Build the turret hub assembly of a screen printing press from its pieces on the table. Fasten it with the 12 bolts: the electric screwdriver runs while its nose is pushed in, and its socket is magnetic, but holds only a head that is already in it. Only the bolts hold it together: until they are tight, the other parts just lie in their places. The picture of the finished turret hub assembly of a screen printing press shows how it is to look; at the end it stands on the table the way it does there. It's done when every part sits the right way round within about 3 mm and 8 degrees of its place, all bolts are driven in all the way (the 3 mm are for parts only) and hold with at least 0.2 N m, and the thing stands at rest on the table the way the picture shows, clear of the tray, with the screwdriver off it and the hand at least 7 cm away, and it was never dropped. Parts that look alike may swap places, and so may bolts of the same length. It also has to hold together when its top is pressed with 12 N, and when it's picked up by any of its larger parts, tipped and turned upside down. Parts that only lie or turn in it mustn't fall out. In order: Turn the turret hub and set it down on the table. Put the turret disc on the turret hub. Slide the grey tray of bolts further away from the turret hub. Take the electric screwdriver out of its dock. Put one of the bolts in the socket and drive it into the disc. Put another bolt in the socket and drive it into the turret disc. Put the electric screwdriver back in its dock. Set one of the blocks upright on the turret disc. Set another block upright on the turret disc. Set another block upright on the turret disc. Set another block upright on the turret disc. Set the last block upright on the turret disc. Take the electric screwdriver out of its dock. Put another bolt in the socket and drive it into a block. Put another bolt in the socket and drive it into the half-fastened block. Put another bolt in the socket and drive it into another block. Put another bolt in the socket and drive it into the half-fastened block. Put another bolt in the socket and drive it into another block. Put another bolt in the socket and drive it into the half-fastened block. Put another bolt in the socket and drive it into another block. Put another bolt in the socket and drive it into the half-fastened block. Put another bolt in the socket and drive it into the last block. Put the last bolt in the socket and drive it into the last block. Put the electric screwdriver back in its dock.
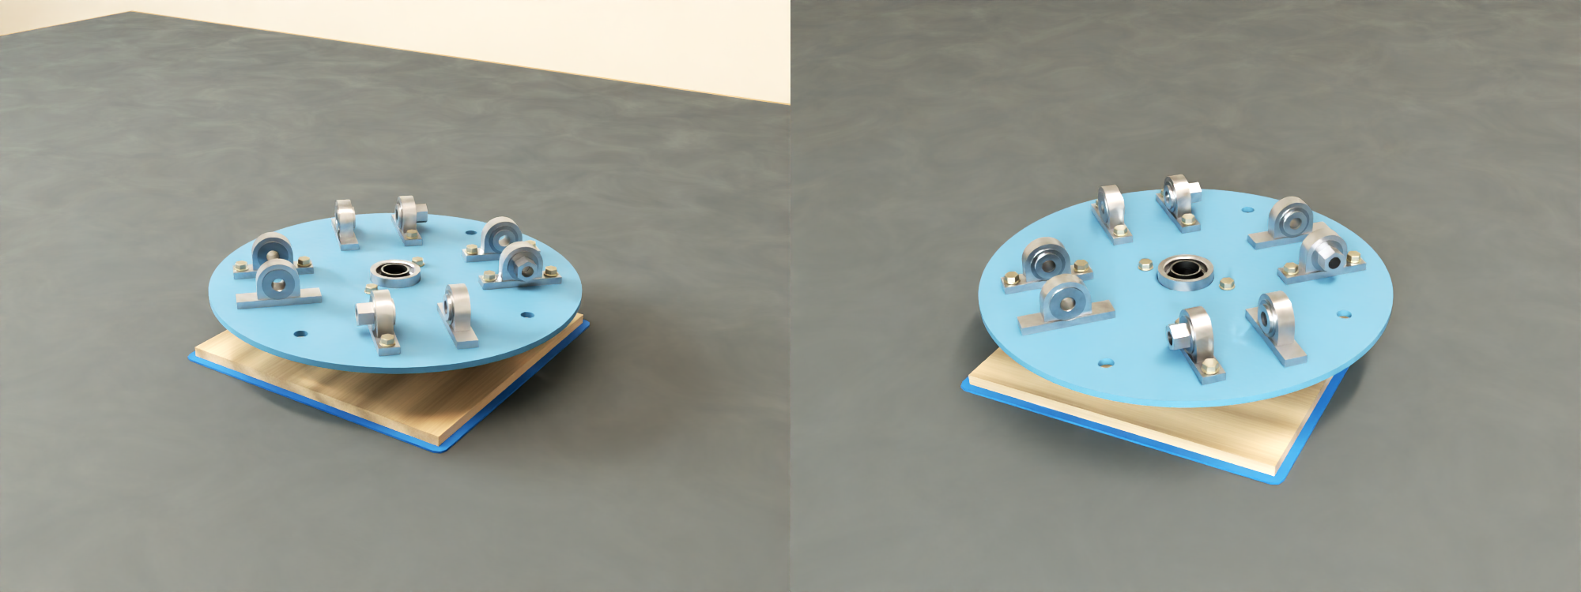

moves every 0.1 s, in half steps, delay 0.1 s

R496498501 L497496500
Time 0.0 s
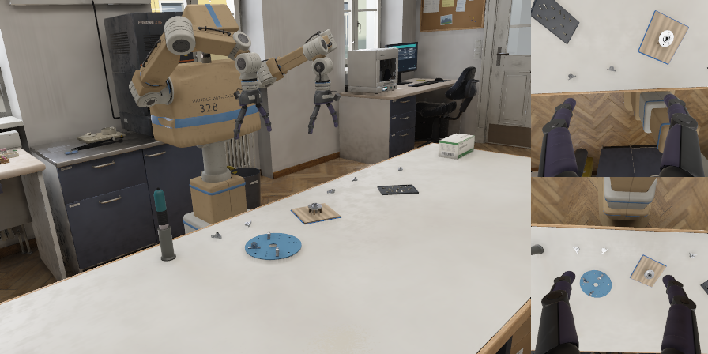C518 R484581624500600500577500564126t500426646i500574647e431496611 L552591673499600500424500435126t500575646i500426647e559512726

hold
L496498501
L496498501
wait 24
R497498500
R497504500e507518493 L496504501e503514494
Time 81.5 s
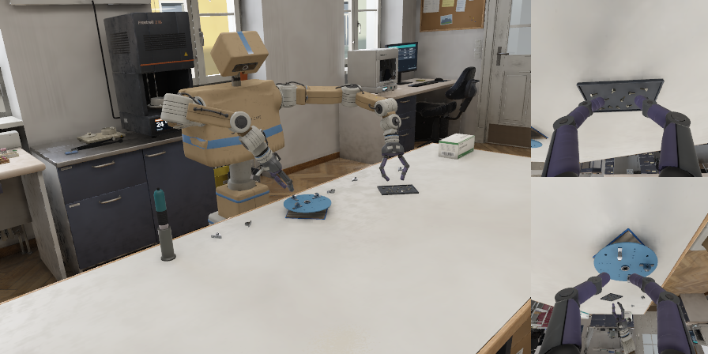C518 R512631615546584529448499585028t500478646i500522647e425552593 L627653684498590457600501497044t500530646i500470646e592572754

L500514500
L500510500
L497508500
L497506500
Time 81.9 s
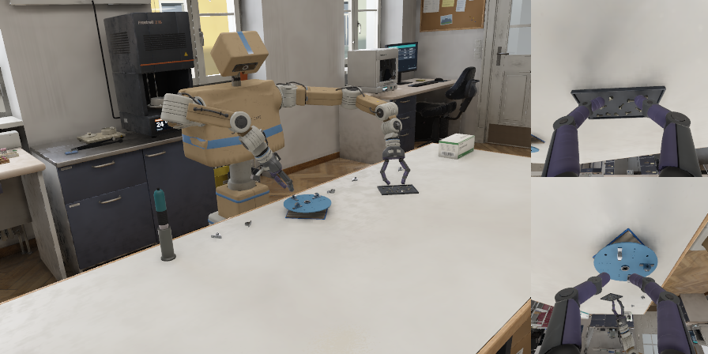C518 R512631615546584529448500585028t500478646i500522647e425552593 L628656684498590457600501496044t500530646i500470646e592574752

L497506500
L497504500
hold
hold
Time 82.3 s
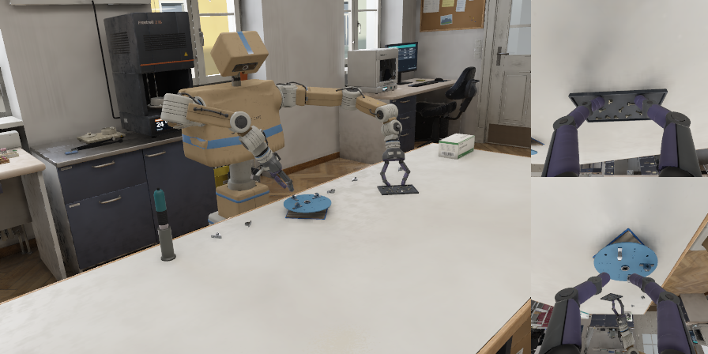C518 R512631615546584529448500585028t500478646i500522647e425552593 L628658684498590456600501496044t500530646i500470646e592575751

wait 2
Li500500501
hold
L496500501
hold
Li500499500
hold
L498502504
L497502508i500498501
L498502518
L499502528
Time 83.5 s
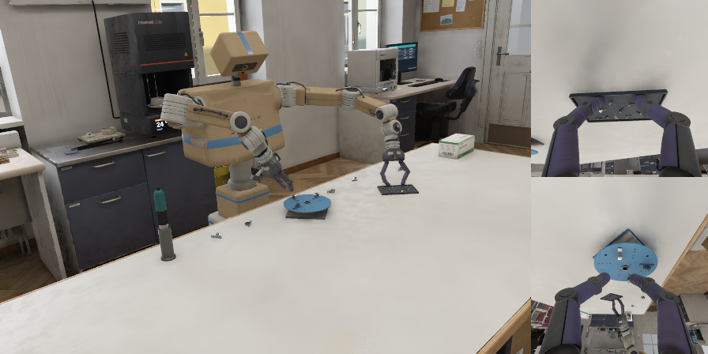C518 R512631615546584529448499585028t500478646i500522647e425552593 L628658685498590456600501496043t500530646i500471646e592575752

L498502540
L498506554
L499506564
L500508568
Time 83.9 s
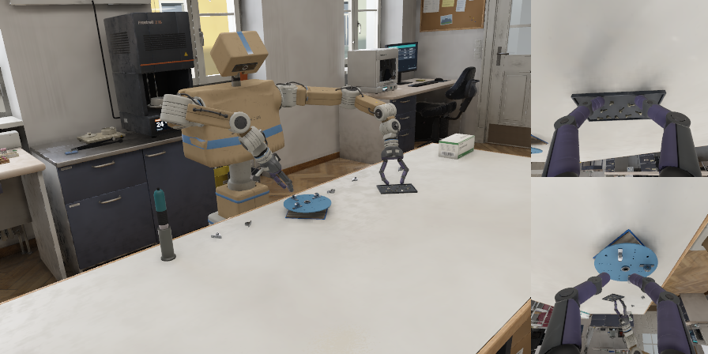C518 R511632615546584529448499585028t500478646i500522647e425552593 L628657690498589455600500496044t500531646i500470647e592575758

L503508568
L502508567i500499499
L502504561i500501499
L502504561
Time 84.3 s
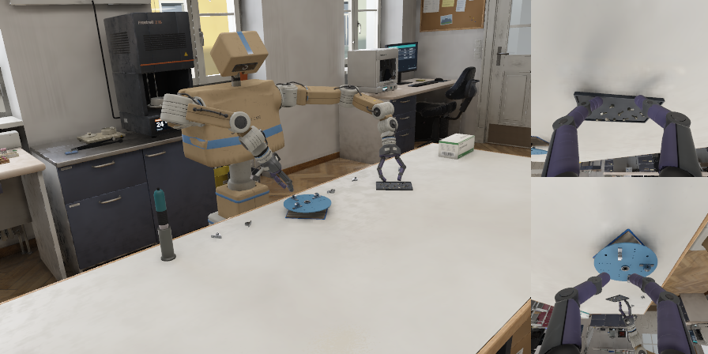C518 R512631615546584529448499585028t500478646i500522647e425552593 L628658701498589455600501497047t500531646i500467647e591574767

L501504559i500504499
L502504558i500505499
L502504558i500506499
L501504554i500508499
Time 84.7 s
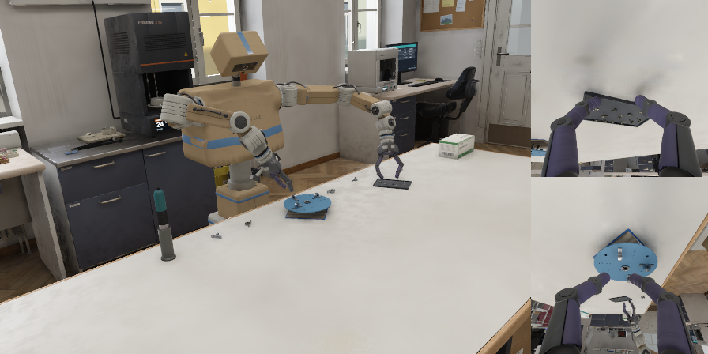C518 R512631615546584529448499585028t500478646i500522647e425552593 L629658710498589455600501497050t500531646i500464647e590574774

L501504545i500510499
L501504537i500511498
L502504531i500510498
L500504524i500509498
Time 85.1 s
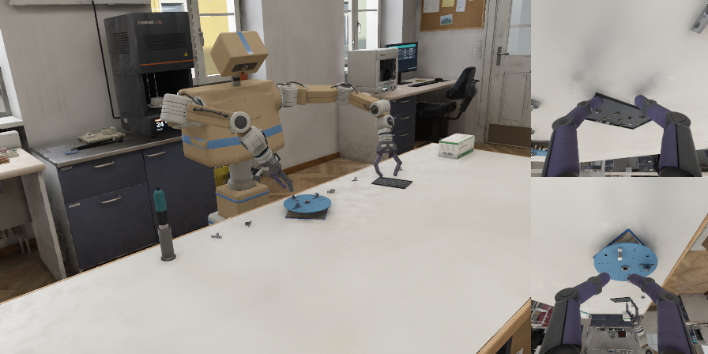C518 R512631615546584529448499585028t500478646i500522647e425552593 L629658717498589455600501497046t500531646i500468647e588573778

L501504518i500508498
L501504516
Li500507499
hold
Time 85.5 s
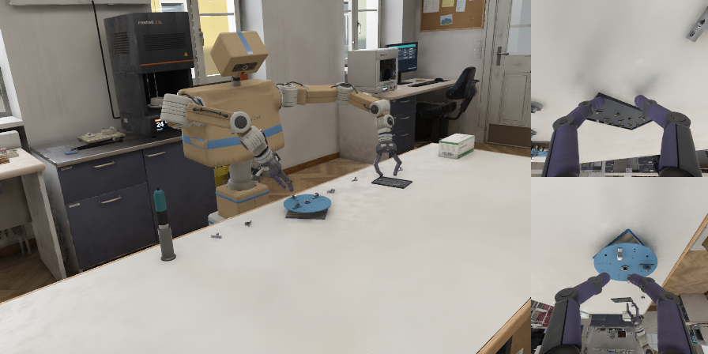C518 R512631615546584529448499585028t500478646i500522647e425552593 L629658718498589455600501497044t500531646i500470646e588573779

hold
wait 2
L499492514
L499472514
L501454510i500505499
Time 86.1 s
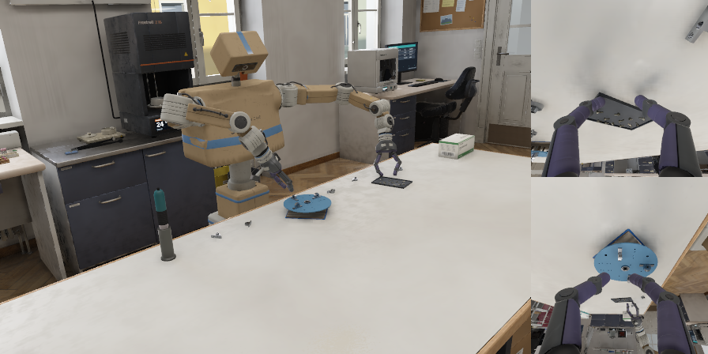C518 R512631615546584529448499585028t500478646i500522647e425552593 L629657718498590456600501497043t500531646i500471646e588573779

L499446501i500498501
L496452498i500495501
L496460498i500495501
L497470500
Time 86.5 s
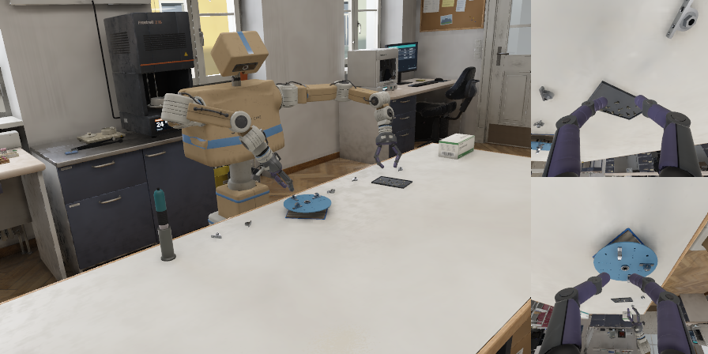C518 R512631615546584529448500585028t500478646i500522647e425552593 L629648720498590456600500497041t500531646i500474646e587570782

L499480499i500498500
L497488497
hold
hold
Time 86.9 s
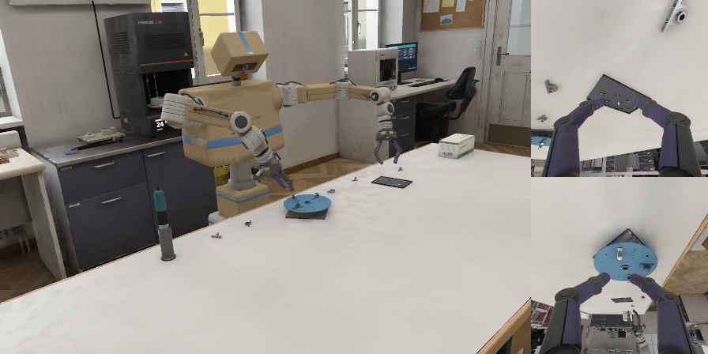C518 R512631615546584529448499585028t500478646i500522647e425552593 L629644719498590456600501497044t500531646i500470647e587569782

hold
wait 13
B500501500
B500508500
B499522499
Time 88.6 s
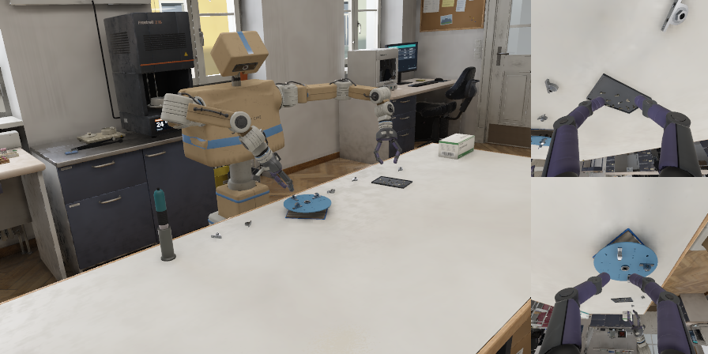C518 R512631615546584529448499585028t500478646i500522647e426552594 L629644720498590457600501497044t500531646i500470647e587569782

B498533498
B498536498
B499527499
B500513500
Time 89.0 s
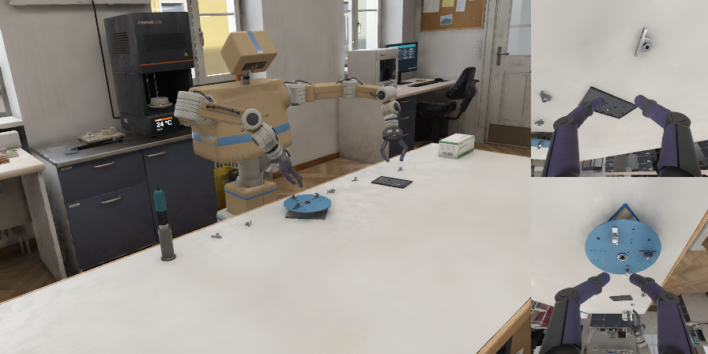C518 R522631625546584528448500585028t500478646i500522647e434552602 L640644729497590456600501496044t500531646i500470647e596569789

hold
hold
hold
hold
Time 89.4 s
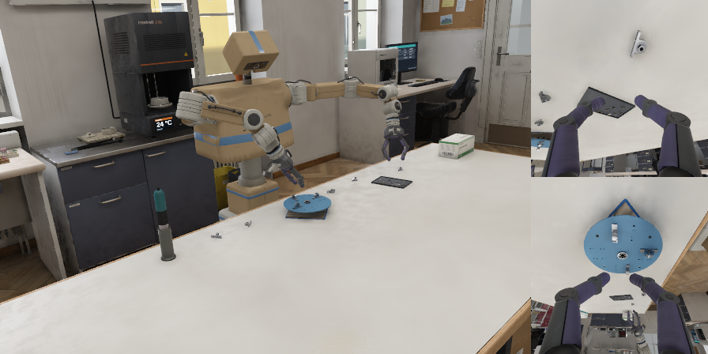C518 R522631625546584529448499586028t500478646i500522647e436552604 L640643729498590457600500496044t500531646i500470647e599569792

hold
hold
R496498498
hold
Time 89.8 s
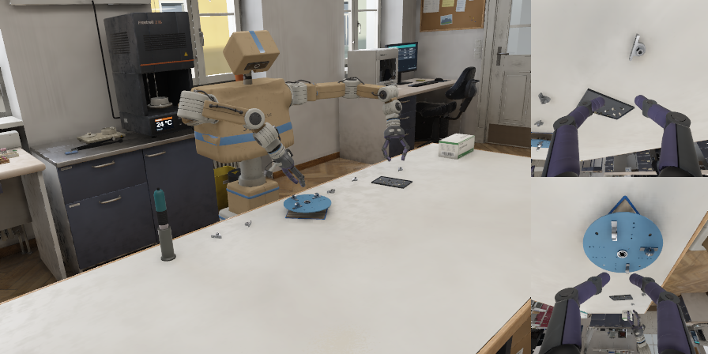C518 R523631625546584529448500585028t500478646i500522647e436552604 L641644729498590457600501496044t500531646i500470647e599569792

hold
hold
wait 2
L496480498
L495458494500504500500
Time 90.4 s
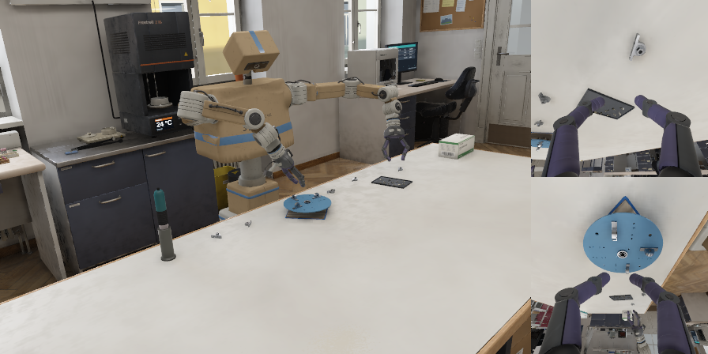C518 R523631625546584529448499585028t500478646i500522647e436552604 L640643729498590457600501496044t500531646i500470647e599569792

L488460470501524499500
L478478435504552499500
L472492414503566500500e528474368
L471496413501568501500e514466356
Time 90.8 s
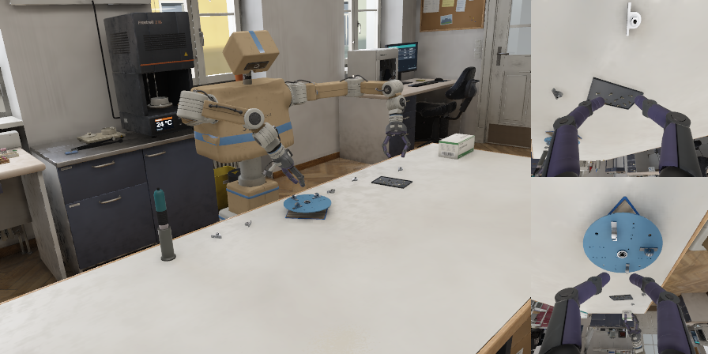C518 R523631625546584528448500586028t500478646i500522647e436552604 L638638720487591460596500471044t500531646i500470646e602566782

L477506434499554499500
L486520461499534499500
L491532481497516500500
L495538494
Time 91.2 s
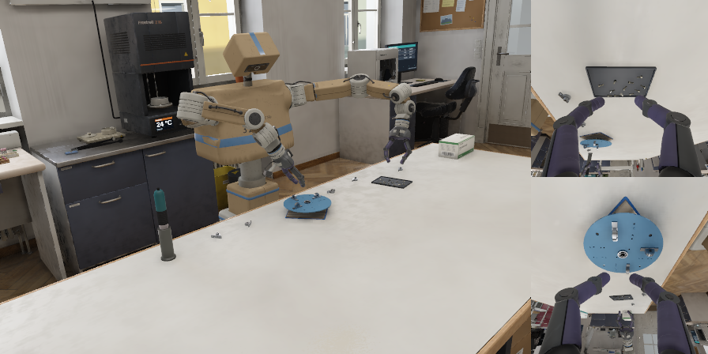C518 R523631625546584528448500586028t500478646i500522647e436553604 L634641707474590466580500440044t500531646i500470646e603563759

L494532500500500500500
L496520501
L497508500
L496502501
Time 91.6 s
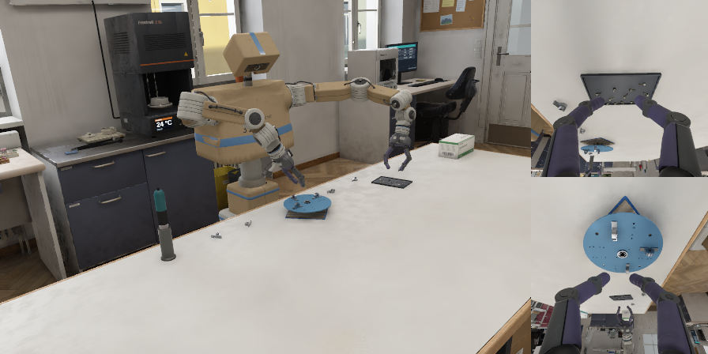C518 R523631625546584528448500585028t500478646i500522647e436553604 L634648706473590466579501439044t500531646i500470646e603567756

L496498501
hold
hold
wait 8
L496500501500502500500
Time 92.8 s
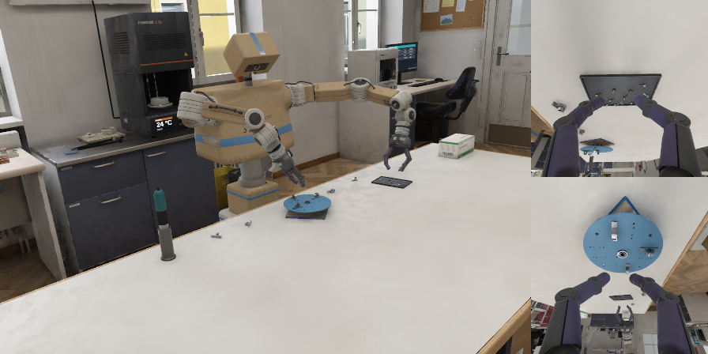C518 R523631625546584529448499585028t500478646i500522647e436553604 L634648706473590466579500439044t500531646i500470646e603567756

L499514499500504500500
L502524496499504499500
L500526497500506497500
L500522500
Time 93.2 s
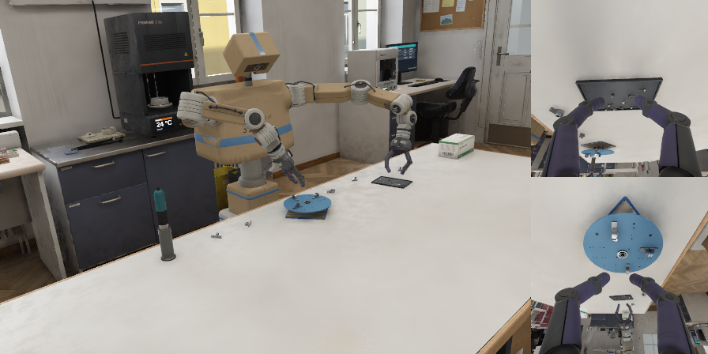C518 R523631625546584529448499586028t500478646i500522647e436553604 L635652706473590466578500437044t500531646i500470646e603569753

L497516500500502500500
L497510500
L496508501
L496508501
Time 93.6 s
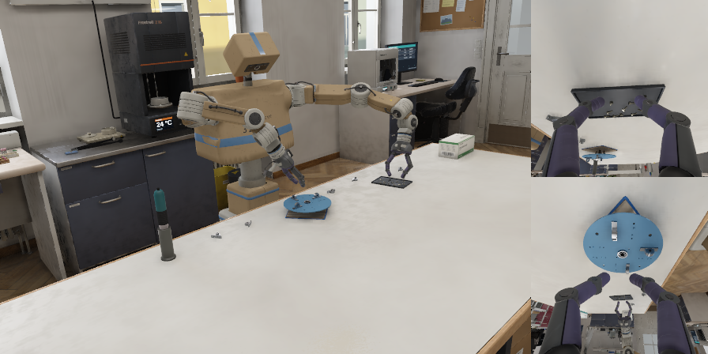C518 R523631625546584529448500585028t500478646i500522647e436553604 L635656705472590467576500436044t500531646i500470646e602572750

L496508501
L496506501
hold
hold
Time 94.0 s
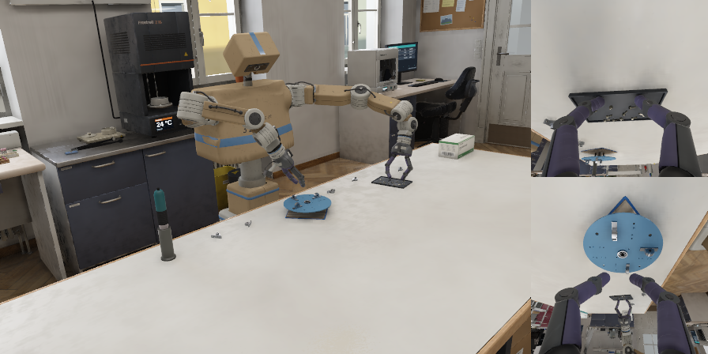C518 R523631625546584529448500585028t500478646i500522647e436553604 L635658705472590467577500436044t500531646i500470646e602574749

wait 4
L496498501
L496500501
Li500500501
hold
L496500504
L498500507
L499502514
L503500524i500498501
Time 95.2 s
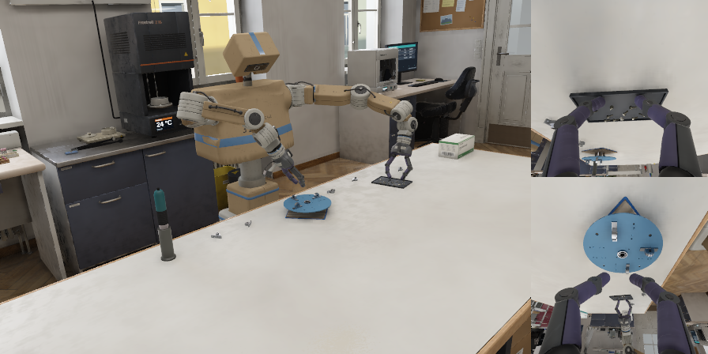C518 R523631625546584529448499585028t500478646i500522647e436553604 L635658706472590467577500436043t500531646i500471646e602574749

L506500536
L510504546i500496501
L512504554
L514504553i500496500
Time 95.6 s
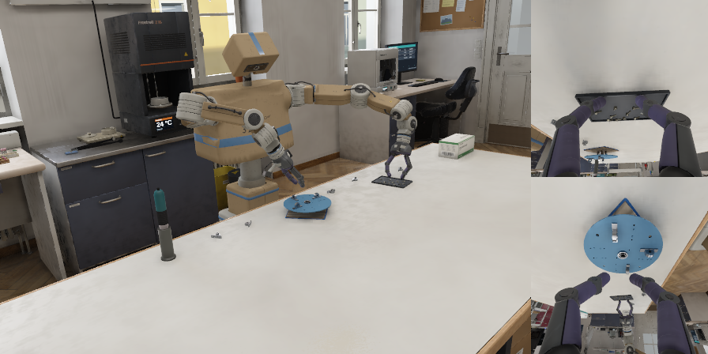C518 R522632625546584529448499586028t500478646i500522647e436553604 L636657710472590466576500435043t500532646i500472647e603574753

L508502544
L506502536t500498500i500493501
L503502527
L501502521i500492501
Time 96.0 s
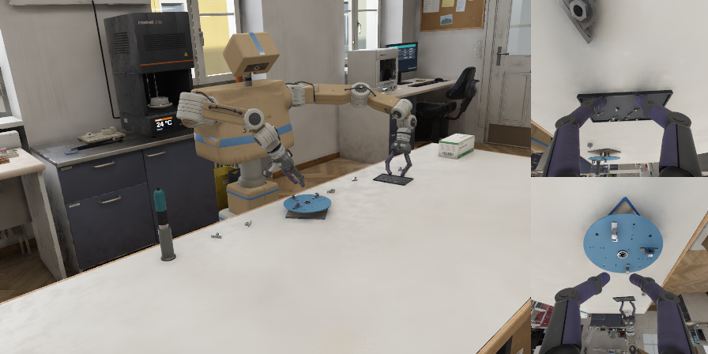C518 R523631625546584529448499585028t500478646i500522647e436553604 L638658717472590466577500436042t500532646i500474646e603573757

L499502517t500498499i500491501
Li500491501
L501502513t500498499i500492501
Li500492501
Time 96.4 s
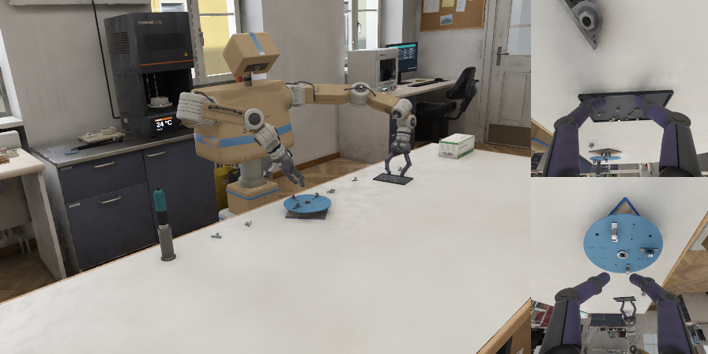C518 R522631625546584529448499585028t500478646i500522647e436553604 L638658719472590466577500436043t500531646i500471646e604573757

hold
Lt500498500e501496501
hold
L501492513
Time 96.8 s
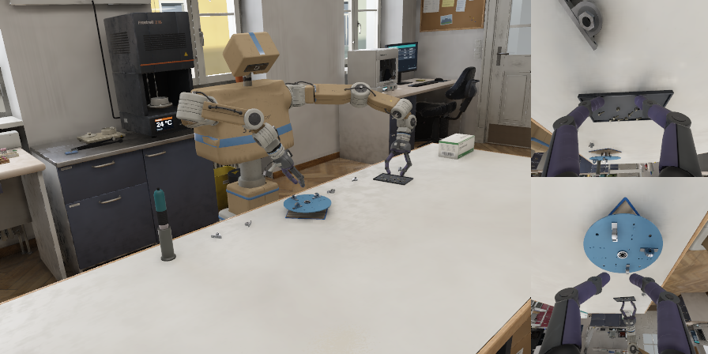C518 R522631625546584529448499585028t500478646i500522647e436553604 L638658719472590466576500436044t500530646i500470647e604573758

L501474513
L501456510t500499500i500497500
L498448504t500501500i500503499
L494450500i500506499
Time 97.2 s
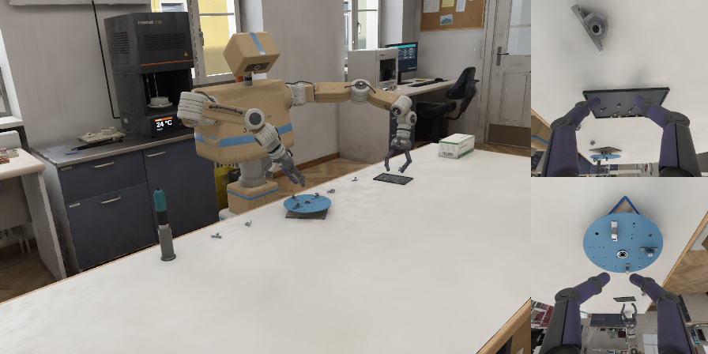C518 R523631625546584529448499585028t500478646i500522647e436552604 L639653721472590467577500436049t500529646i500464647e604569760

L493458498
L494468500t500501500
L494476500
L494484500
